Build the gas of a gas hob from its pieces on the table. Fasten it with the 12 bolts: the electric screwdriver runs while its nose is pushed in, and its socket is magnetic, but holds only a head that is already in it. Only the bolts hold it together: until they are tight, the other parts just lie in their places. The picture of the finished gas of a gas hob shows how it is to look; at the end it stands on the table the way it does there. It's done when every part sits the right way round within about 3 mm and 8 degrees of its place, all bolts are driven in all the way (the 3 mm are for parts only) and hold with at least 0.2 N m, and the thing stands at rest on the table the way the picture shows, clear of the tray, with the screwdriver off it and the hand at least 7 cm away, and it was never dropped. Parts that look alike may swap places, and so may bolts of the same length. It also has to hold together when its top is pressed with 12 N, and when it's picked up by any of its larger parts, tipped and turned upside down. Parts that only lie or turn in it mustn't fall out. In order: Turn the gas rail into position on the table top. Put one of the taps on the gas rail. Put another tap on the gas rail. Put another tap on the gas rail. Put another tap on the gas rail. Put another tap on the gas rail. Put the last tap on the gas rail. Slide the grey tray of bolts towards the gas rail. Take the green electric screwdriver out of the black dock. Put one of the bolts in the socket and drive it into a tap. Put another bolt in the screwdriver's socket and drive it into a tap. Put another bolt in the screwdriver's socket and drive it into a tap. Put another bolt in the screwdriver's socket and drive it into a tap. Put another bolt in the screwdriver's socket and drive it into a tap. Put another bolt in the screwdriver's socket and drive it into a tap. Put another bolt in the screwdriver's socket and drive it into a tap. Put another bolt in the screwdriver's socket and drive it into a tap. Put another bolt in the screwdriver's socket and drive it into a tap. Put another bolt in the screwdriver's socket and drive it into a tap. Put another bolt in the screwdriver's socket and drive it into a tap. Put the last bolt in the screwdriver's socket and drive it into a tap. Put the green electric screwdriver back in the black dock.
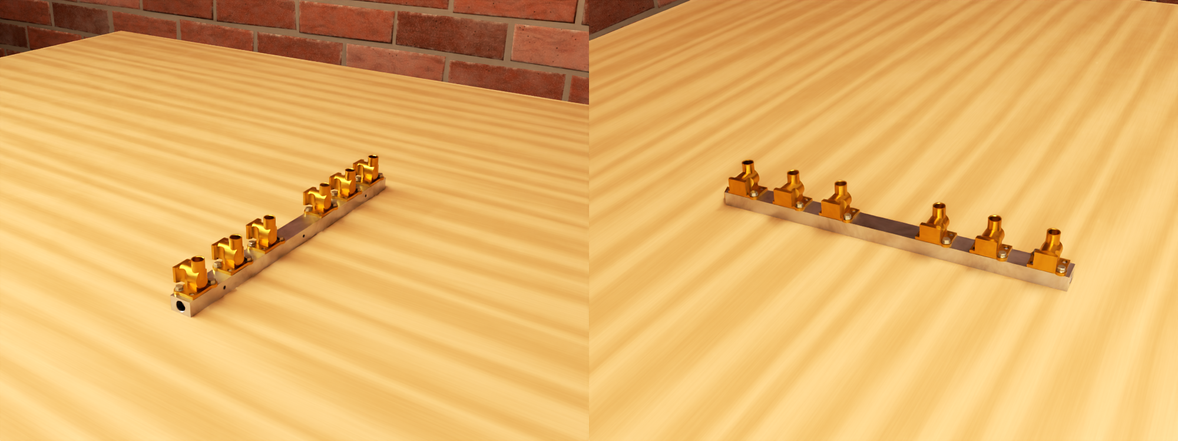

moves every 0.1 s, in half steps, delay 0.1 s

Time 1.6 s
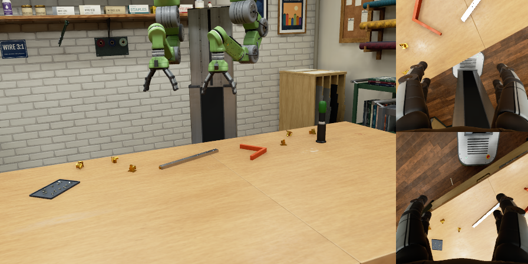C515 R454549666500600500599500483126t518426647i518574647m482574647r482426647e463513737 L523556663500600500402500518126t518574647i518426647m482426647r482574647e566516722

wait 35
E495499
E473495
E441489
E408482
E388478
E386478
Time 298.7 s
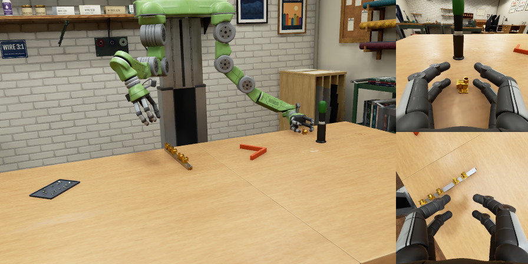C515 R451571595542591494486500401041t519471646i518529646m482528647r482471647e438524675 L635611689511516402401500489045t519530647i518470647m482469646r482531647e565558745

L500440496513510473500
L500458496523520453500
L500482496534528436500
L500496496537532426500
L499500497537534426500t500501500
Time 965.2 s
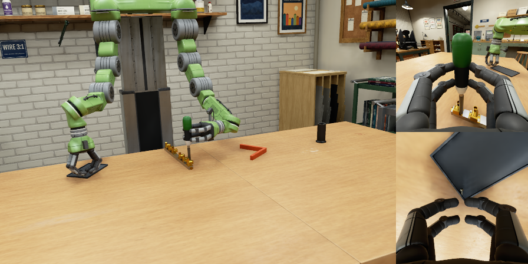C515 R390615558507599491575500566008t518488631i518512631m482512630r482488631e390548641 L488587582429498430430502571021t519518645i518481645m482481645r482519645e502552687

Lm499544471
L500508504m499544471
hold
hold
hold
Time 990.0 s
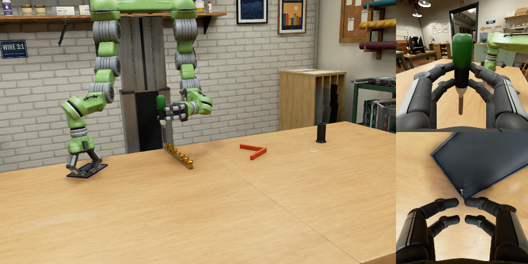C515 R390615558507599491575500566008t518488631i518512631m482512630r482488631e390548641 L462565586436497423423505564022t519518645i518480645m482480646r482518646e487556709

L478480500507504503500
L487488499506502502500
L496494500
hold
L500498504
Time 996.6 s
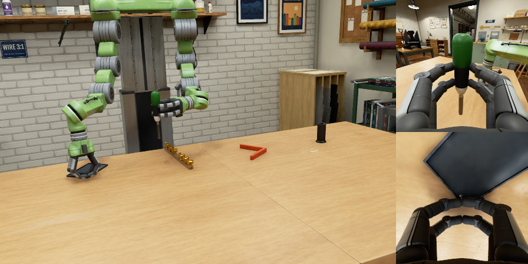C515 R389619559507599491579500561000t518494630i518506630m482506630r482494630e390549641 L458561585435500424424500565022t519518645i518480645m482480646r482518646e486554709

R490500515 Li499544472m499546470r499456471
R489500517 Li499544472m499546470r499456471
R492500516 Li499544472m499546470r499456471
R493500512t500503499i500494497m500495497r500505497 Li499544472m499546470r499456471
R494500509i500495497 Li499544472m499546470r499456471
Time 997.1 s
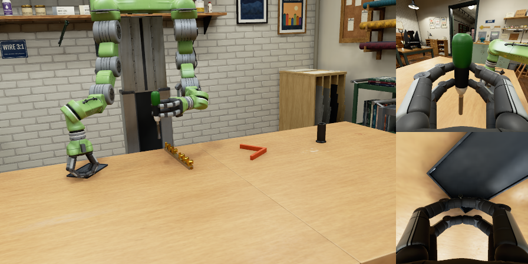C515 R386619562507599491579500561000t518494629i518506630m482506630r482494630e389551645 L458561585435500424424500565022t519518645i518480645m482480646r482518646e486554709

R498498506500502500500i500494497m500494497r500506497 Li499544472m499546470r499456471
R499486504500504500500t500504498i500493496m500493496r500507496 Li499544472m499546470r499456471
R497472501500512500500 Li499544472m499546470r499456471
R494472493501534503500t500502498i500495497m500495497r500505497 Li499544472m499546470r499456471
R491482490506558502500t500499500i500499499m500499499r500501499 Li499544472m499546470r499456471
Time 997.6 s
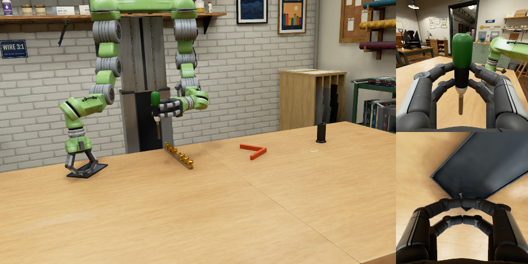C515 R385615562506599491583500555000t518494630i518506630m482506630r482494630e389551645 L458562585435500424424500565022t519518645i518480645m482480646r482518646e486554709

R490488487506566502500t500495500i500505500m500505500r500495500 Li499544472m499546470r499456471
R488490487504560501500t500497501i500503501m500503501r500497501 Li499544472m499546470r499456471
R492496493504546501500t500496501i500505501m500505501r500495501 Li499544472m499546470r499456471
R493494495502532501500 Li499544472m499546470r499456471
R498496499502516501500i500503500r500497500 Li499544472m499546470r499456471
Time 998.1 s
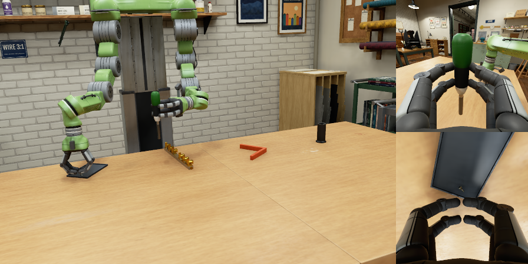C515 R382614559500600494600500506006t518489631i518511631m482511631r482489631e389547640 L458562585435500424424500565022t519518645i518480645m482480646r482518646e486554709

Li499544472m499546470r499456471
R501498503 Li499544472m499546470r499456471
Li499544472m499546470r499456471
Li499544472m499546470r499456471
Li499544472m499546470r499456471
Li499544472m499546470r499456471
Li499544472m499546470r499456471
Li499544472m499546470r499456471
Li499544472m499546470r499456471
Li499544472m499546470r499456471
Li499544472m499546470r499456471
Li499544472m499546470r499456471
Li499544472m499546470r499456471
R500500504 Li499544472m499546470r499456471
R500508511498496499500 Li499544472m499546470r499456471
R500518517498492499500 Li499544472m499546470r499456471
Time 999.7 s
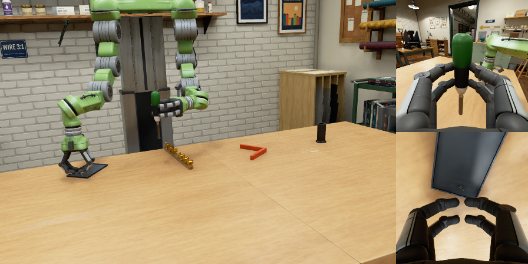C515 R382614559500600494600500504008t518488631i518512631m482512631r482488631e388546640 L458562585435500424424500565022t519518645i518480645m482480646r482518646e486554709

R502524518499492502500 Li499544472m499546470r499456471
R501526513499494502500 Li499544472m499546470r499456471
R502524507 Li499544472m499546470r499456471
R501518503 Li499544472m499546470r499456471
Li499544472m499546470r499456471
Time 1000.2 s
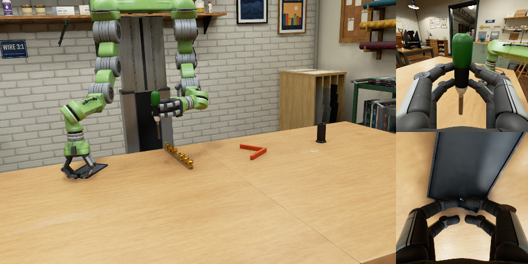C515 R382620562500600494600501510007t518489630i518512630m482512631r482488631e389549643 L458561585435500424424500565022t519518645i518480645m482480646r482518646e486554709

Li499544472m499546470r499456471
Rt500498502 Li499544472m499546470r499456471
Li499544472m499546470r499456471
Ri500501502 Li499544472m499546470r499456471
R500508504t501498502 Li499544472m499546470r499456471
Rt501499502m500498500r500501500 Li499544472m499546470r499456471
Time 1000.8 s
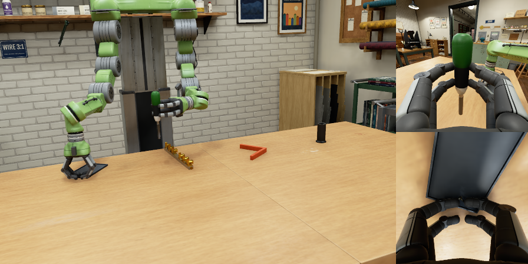C515 R382620562500600494600501510006t518489629i518511630m482512631r482488631e389549642 L458561585435500424424500565022t519518645i518480645m482480646r482518646e486554709

Rt500504502i500496502m500494500r500505500 Li499544472m499546470r499456471
Rt500504501i500496501 Li499544472m499546470r499456471
Rm500494500r500505500 Li499544472m499546470r499456471
Rt500503501i500496501r500505500 Li499544472m499546470r499456471
Li499544472m499546470r499456471
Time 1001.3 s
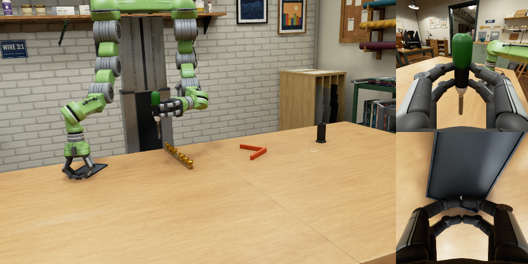C515 R382620562500600494600501510000t519493630i518507629m482507631r482492631e389549642 L458561585435500424424500565022t519518645i518480645m482480646r482518646e486554709

Rt500498501i500501501m500498499r500501499 Li499544472m499546470r499456471
R500504504t500500499i500497498m500495496r500504496 Li499544472m499546470r499456471
R499498504t500502498i500494497m500492495r500507495e499508502 Li499544472m499546470r499456471
R499486504t500504498i500493496m500490494r500509494 Li499544472m499546470r499456471e501494498
R499476504e499502504 Li499544472m499546470r499456471
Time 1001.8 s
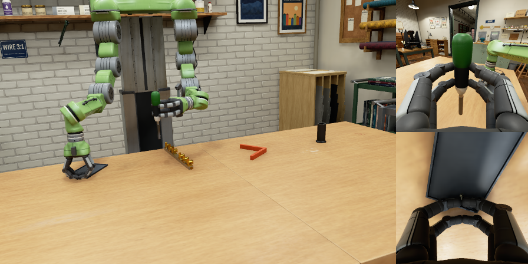C515 R382620562500600494600501510000t519493630i518506630m482505631r482494630e389549642 L458562585435500424424500565022t519518645i518480645m482480646r482518646e486555709

R500472504i500493496 Li499544472m499546470r499456471
R502478507 Li499544472m499546470r499456471
R502480501 Li499544472m499546470r499456471
Li499544472m499546470r499456471
Li499544472m499546470r499456471
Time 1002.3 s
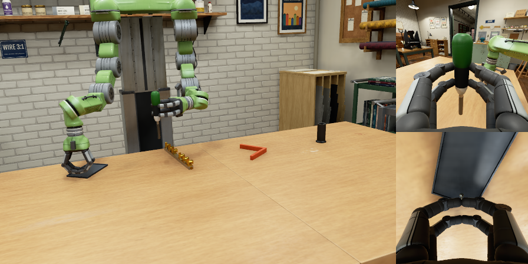C515 R382615562500600494600501510000t519493630i518506630m482505630r482494630e389549643 L458561585435500424424500565022t519518645i518480645m482480646r482518646e486555709

Li499544472m499546470r499456471
Li499544472m499546470r499456471
Li499544472m499546470r499456471
Li499544472m499546470r499456471
Li499544472m499546470r499456471
Li499544472m499546470r499456471
R501502503 Li499544472m499546470r499456471
R502514505 Li499544472m499546470r499456471
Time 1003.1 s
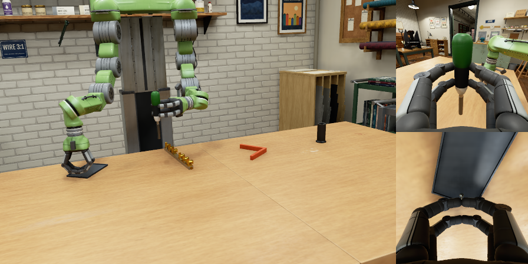C515 R382615562500600494600501510000t519493630i518506630m482505630r482494630e389549643 L458562585435500424424500565022t519518645i518480645m482480646r482518646e486555709

R502524505 Li499544472m499546470r499456471
R503524503 Li499544472m499546470r499456471
R504516501 Li499544472m499546470r499456471
Li499544472m499546470r499456471
Rt500502499i500495497m500494497r500505497 Li499544472m499546470r499456471
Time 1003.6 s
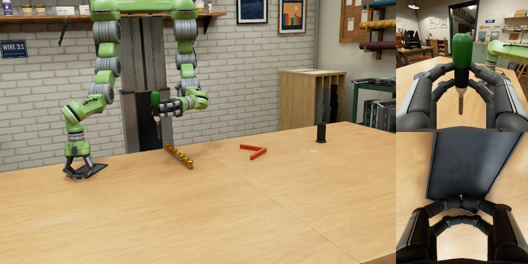C515 R383620562500600494600501510000t519493630i518506630m482505630r482494630e389550643 L458561585435500424424500565022t519518645i518480645m482480646r482518646e486555709

Rt500501500i500499500m500499500r500501500 Li499544472m499546470r499456471
Rt500499500i500501500m500501500r500499500 Li499544472m499546470r499456471
Rt500498500i500502500m500502500r500499500 Li498544472m499546470r499456471
Rt500497500i500503500m500502499r500498499 Li498544472m499546470r499456471
Rt500497500i500504500m500502499r500498499 Li498544472m499546470r498456471
